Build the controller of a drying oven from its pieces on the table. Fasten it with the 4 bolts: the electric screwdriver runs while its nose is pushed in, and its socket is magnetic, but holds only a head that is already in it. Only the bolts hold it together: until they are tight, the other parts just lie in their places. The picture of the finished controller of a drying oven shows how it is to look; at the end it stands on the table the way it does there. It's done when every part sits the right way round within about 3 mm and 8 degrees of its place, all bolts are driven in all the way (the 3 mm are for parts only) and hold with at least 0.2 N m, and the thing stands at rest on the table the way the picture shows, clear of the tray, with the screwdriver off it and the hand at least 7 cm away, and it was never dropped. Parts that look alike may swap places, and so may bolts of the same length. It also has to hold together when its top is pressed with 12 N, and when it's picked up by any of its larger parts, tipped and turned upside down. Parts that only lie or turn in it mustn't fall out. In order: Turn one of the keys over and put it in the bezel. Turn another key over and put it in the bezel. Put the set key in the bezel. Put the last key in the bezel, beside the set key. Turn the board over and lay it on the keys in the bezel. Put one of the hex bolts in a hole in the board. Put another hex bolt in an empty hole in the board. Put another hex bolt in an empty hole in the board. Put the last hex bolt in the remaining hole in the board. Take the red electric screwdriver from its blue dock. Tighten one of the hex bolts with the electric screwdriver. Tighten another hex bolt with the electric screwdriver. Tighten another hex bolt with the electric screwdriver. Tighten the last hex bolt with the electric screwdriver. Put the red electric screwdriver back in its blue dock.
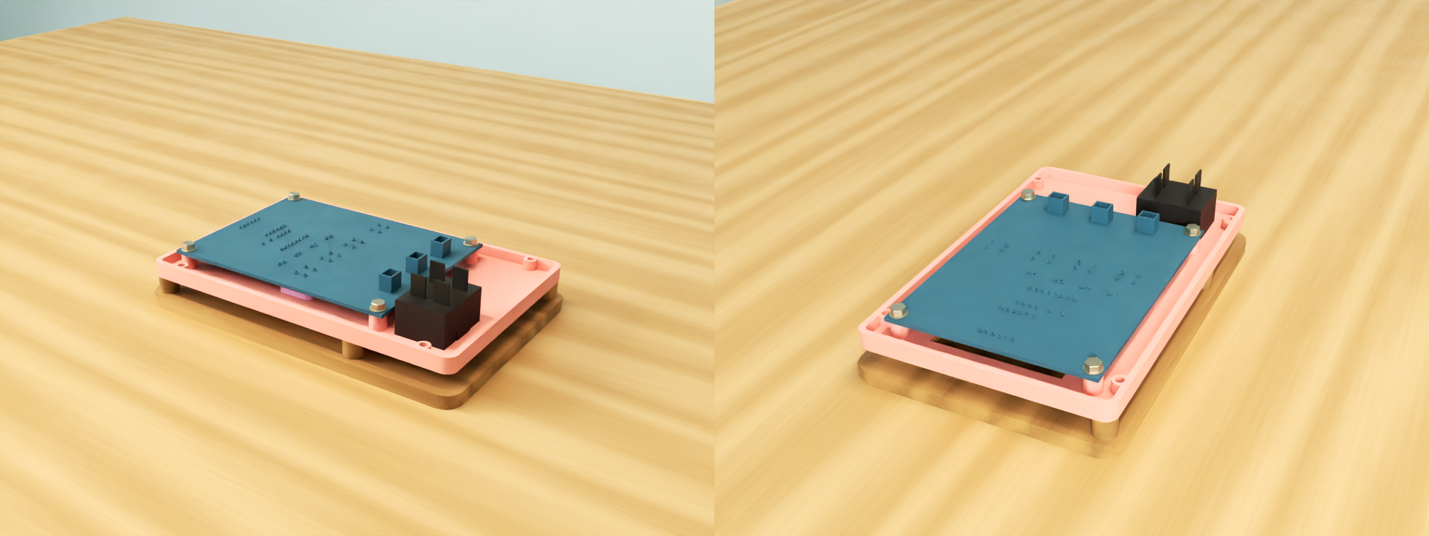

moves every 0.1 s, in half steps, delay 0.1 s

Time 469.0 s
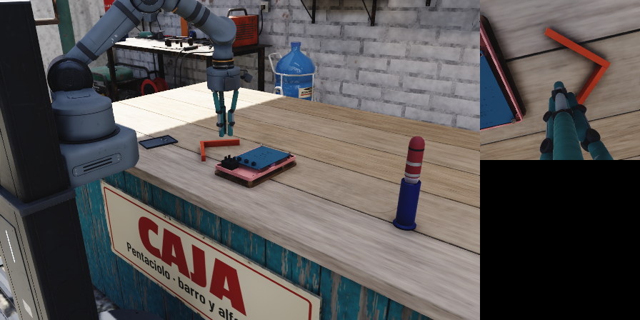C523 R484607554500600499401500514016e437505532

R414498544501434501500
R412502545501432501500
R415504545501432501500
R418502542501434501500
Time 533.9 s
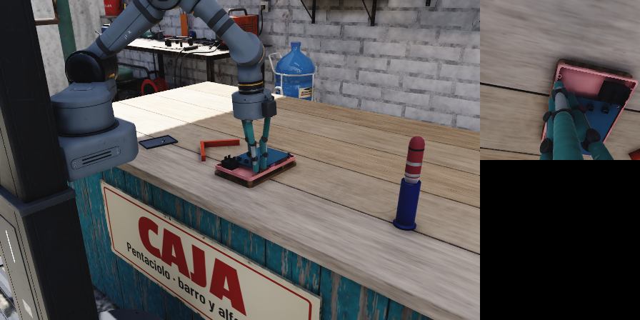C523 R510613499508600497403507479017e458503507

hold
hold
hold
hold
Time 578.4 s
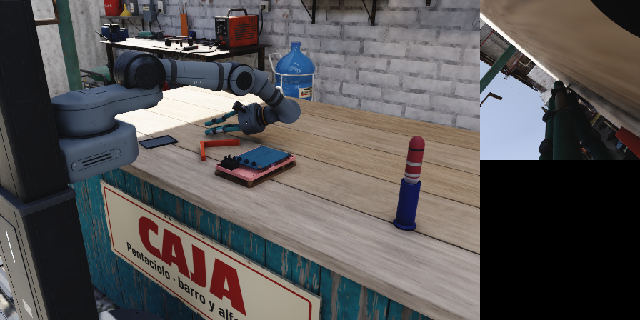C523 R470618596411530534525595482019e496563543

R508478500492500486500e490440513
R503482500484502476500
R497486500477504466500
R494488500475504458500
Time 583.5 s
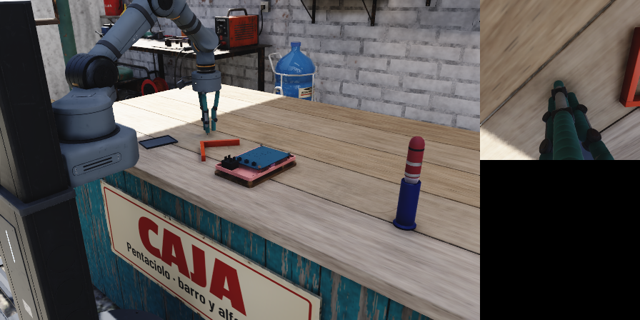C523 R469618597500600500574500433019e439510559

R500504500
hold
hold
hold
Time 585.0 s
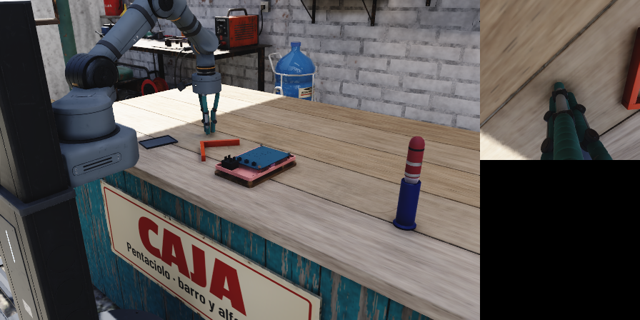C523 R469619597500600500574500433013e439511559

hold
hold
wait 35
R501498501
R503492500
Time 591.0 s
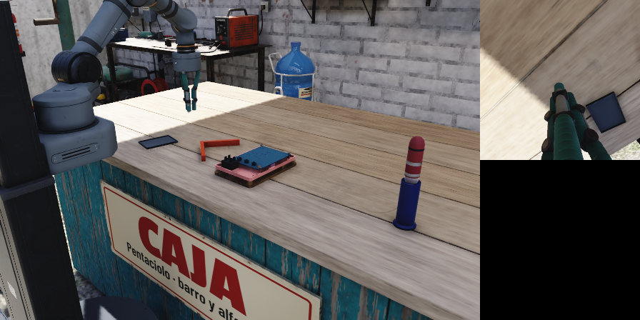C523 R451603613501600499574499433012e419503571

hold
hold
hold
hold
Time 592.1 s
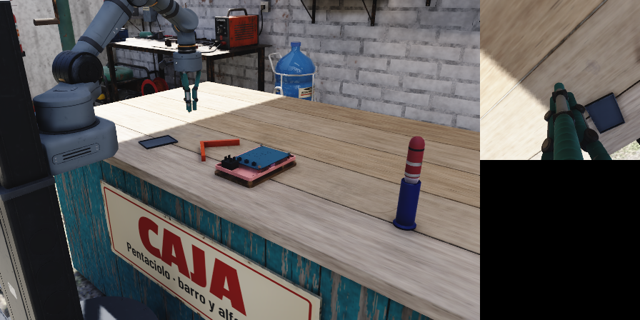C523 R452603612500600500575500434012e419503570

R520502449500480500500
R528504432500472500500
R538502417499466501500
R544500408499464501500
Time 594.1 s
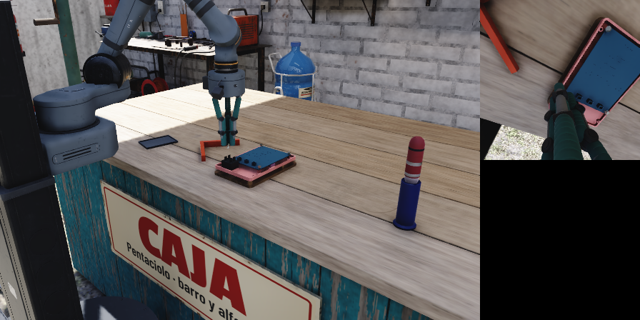C523 R490604525499600500587500549012e447491524

R506518489
R501512496
R499506501
hold
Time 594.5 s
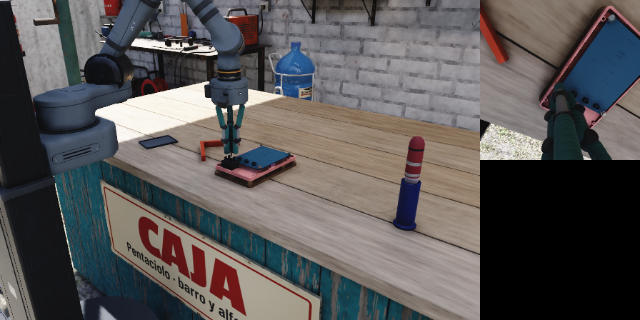C523 R492609520500600500583500555012e450493522

hold
R500500500
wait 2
R500500500500498500500
hold
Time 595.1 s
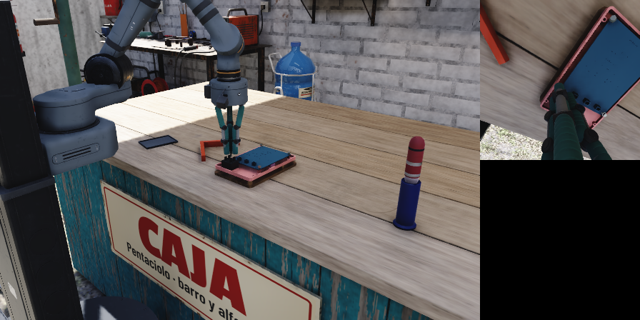C523 R492609520500600500583500555012e450493523

hold
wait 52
R500502500
R501504501
R500506503
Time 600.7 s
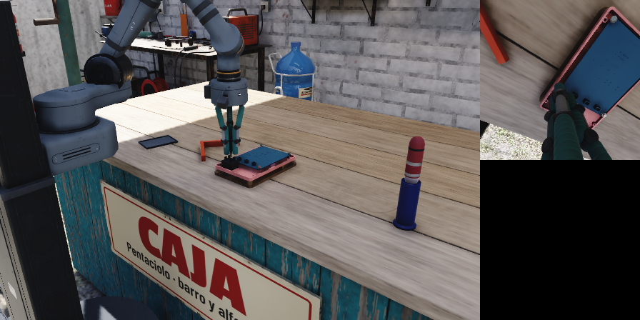C523 R492609520500600500583500556012e450493523

R501508504500500503500
R501508501
R503508500
hold
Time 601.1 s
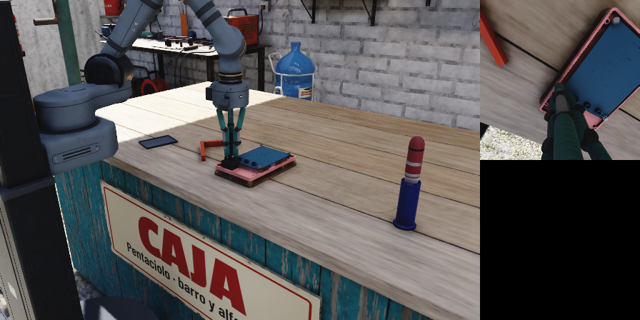C523 R492611521499600500583501556012e452494523

R500504500
R500504500
hold
hold
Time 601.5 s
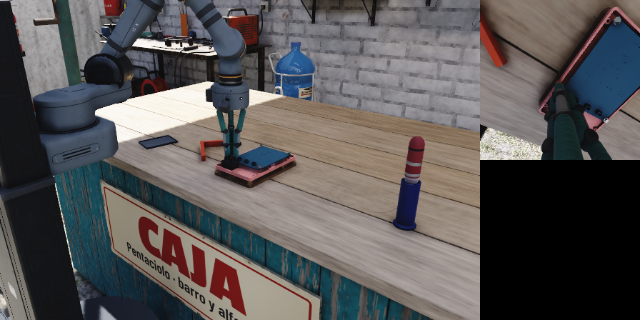C523 R492612521499600500583501556012e453495523

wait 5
R500502500
R500504500
R500504500
R500504500
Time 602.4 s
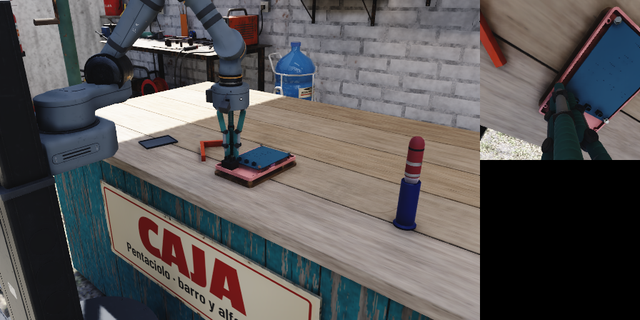C523 R492612521499600500583501556012e453495523

R500504500
R500504500
hold
hold
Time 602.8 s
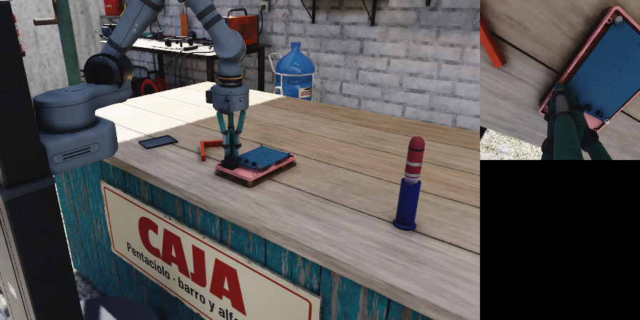C523 R492613520499600499583501556012e453495523

hold
hold
R500504500500500500515
R500504500500500500504
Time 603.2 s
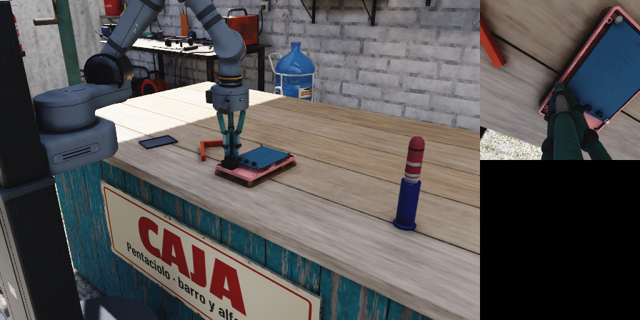C523 R492613520499600499583501556012e453495523

hold
hold
R500500500
hold
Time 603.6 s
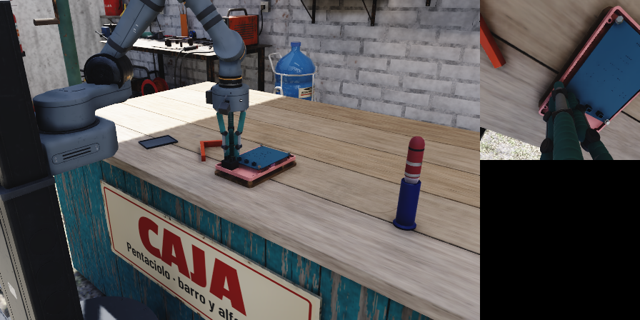C523 R492613520499600499583501556016e453495523

hold
hold
hold
hold
hold
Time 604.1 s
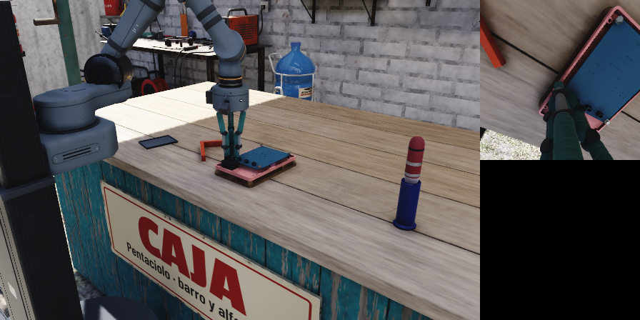C523 R492613520499600499583501556016e453495523

hold
hold
hold
hold
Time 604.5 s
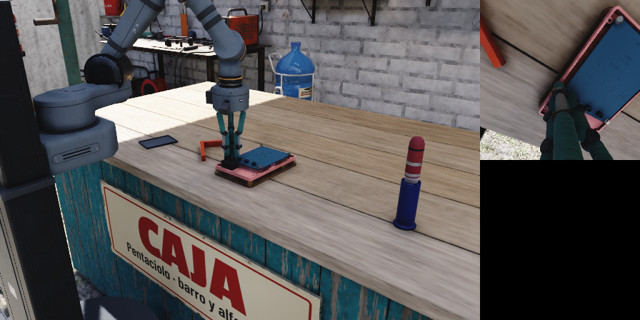C523 R492613520499600499583501556016e453495523

hold
hold
hold
hold
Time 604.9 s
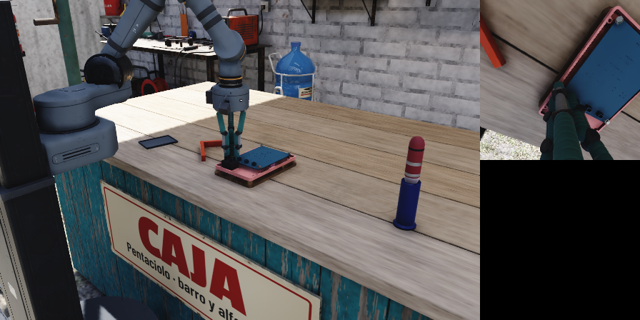C523 R492613520499600499583501556016e453495523

hold
hold
hold
hold
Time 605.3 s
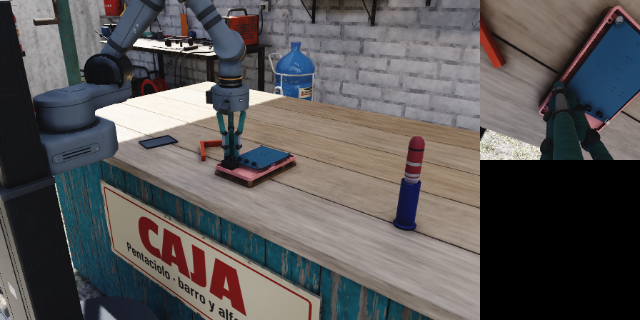C523 R492613520499600499583501556016e453495523

hold
hold
hold
hold
hold
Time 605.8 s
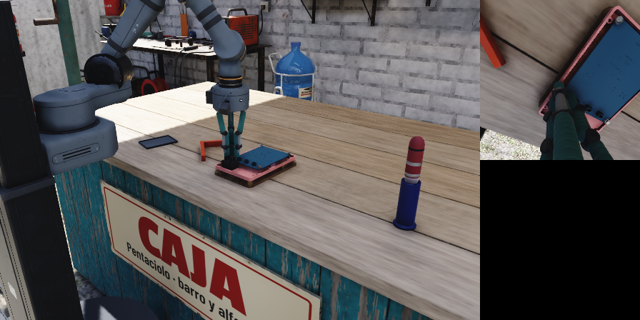C523 R492613520499600499583501556016e453495523

hold
hold
hold
hold
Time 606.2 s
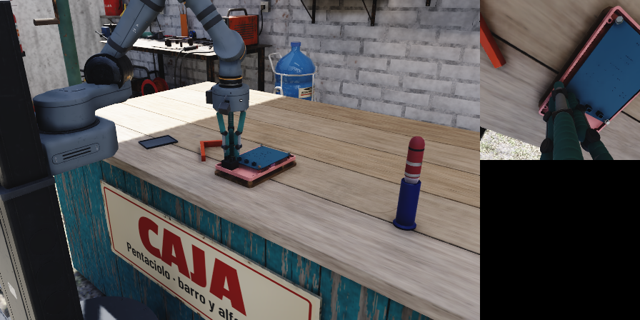C523 R492613520499600499583501556016e453495523

hold
hold
hold
hold
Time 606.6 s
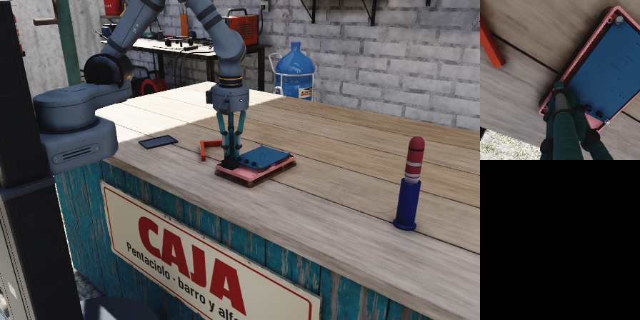C523 R492613520499600499583501556016e453495523

hold
hold
hold
hold
hold
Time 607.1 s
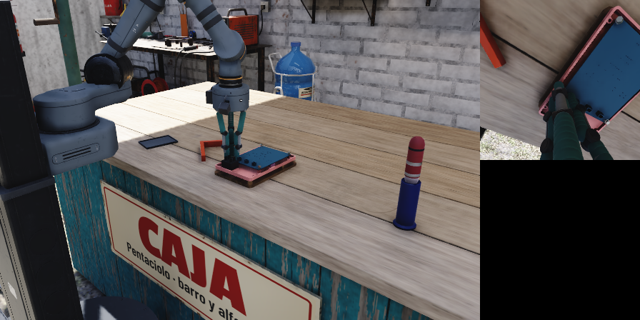C523 R492613520499600499583501556016e453495523

hold
hold
hold
hold
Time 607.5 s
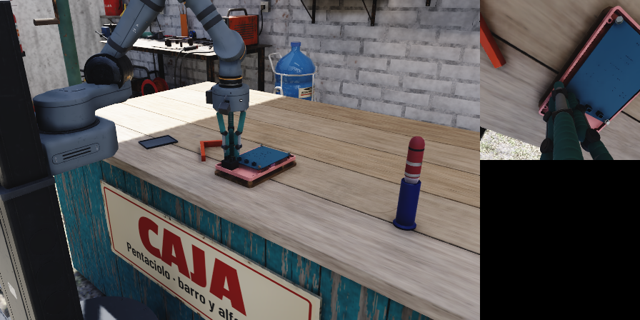C523 R492613520499600499583501556016e453495523

hold
hold
hold
hold
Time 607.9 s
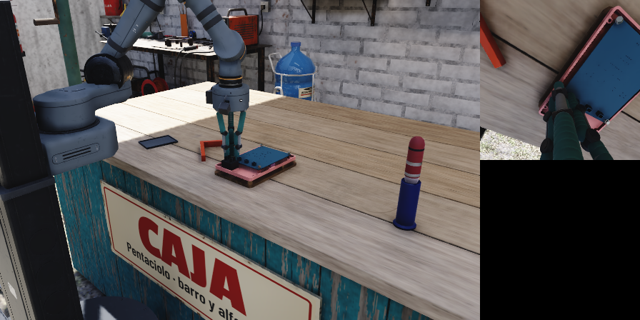C523 R492613520499600499583501556016e453495523

hold
hold
hold
hold
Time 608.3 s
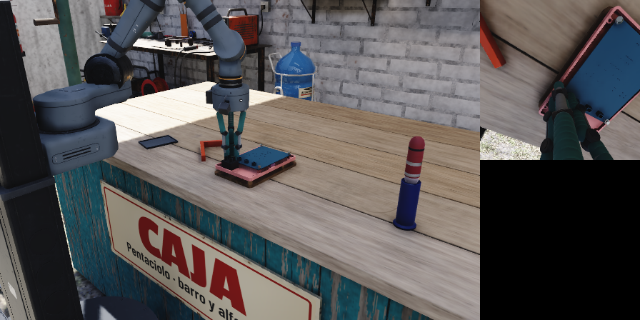C523 R492613520499600499583501556016e453495523

hold
hold
hold
hold
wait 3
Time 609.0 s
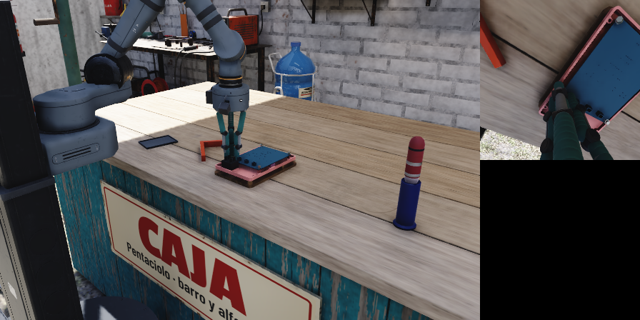C523 R492613520499600499583501556016e453495523

hold
hold
hold
hold
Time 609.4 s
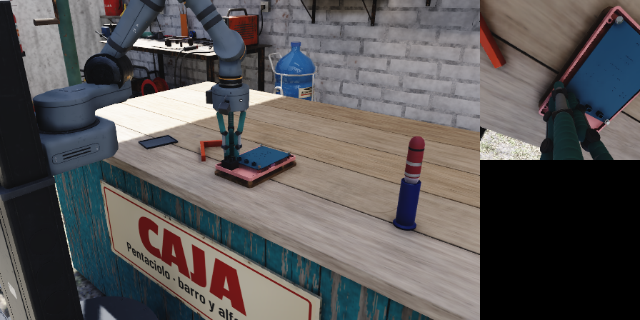C523 R492613520499600499583501556016e453495523

hold
hold
hold
hold
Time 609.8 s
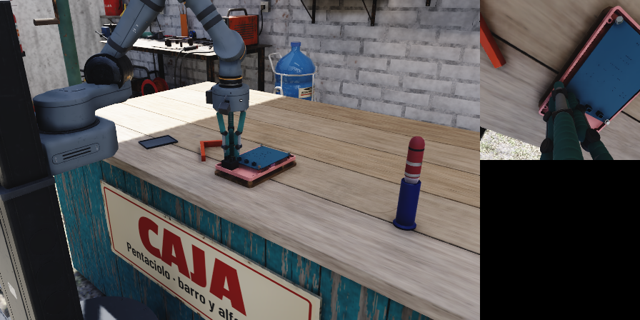C523 R492613520499600499583501556016e453495523

hold
hold
hold
hold
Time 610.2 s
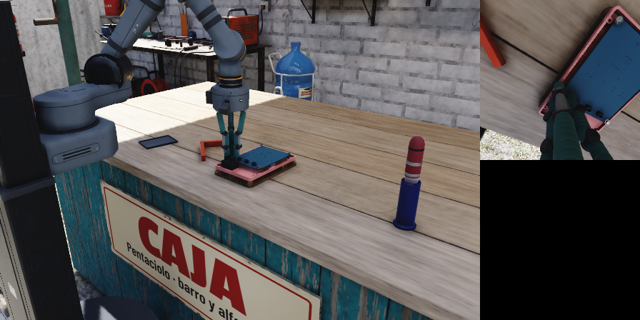C523 R492613520499600499583501556016e453495523

hold
hold
hold
hold
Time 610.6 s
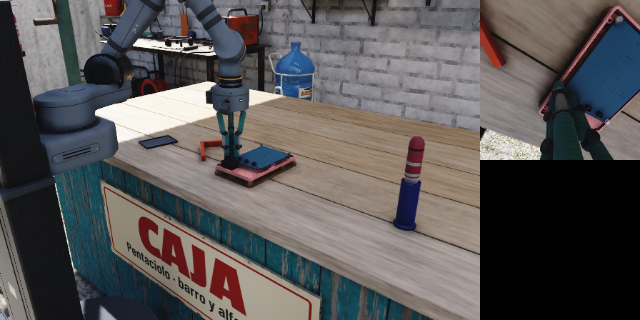C523 R492613520499600499583501556016e453495523

hold
hold
hold
hold
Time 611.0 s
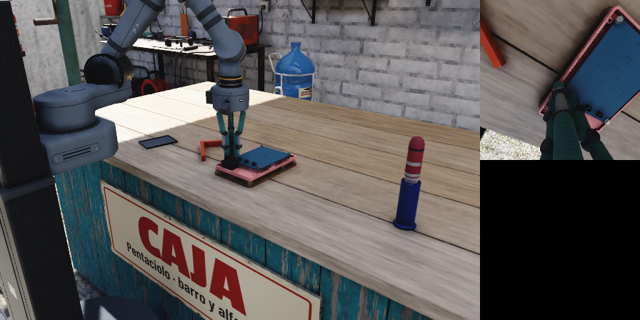C523 R492613520499600499583501556016e453495523

hold
hold
hold
hold
hold
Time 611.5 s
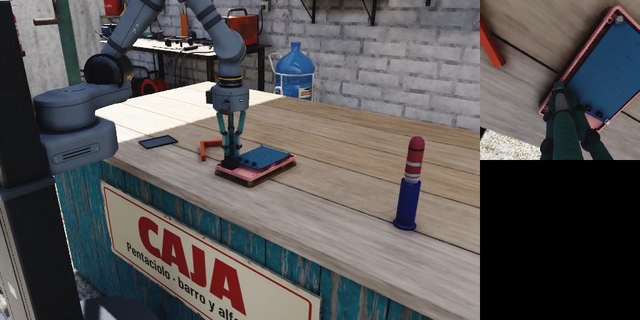C523 R492613520499600499583501556016e453495523

hold
hold
hold
hold
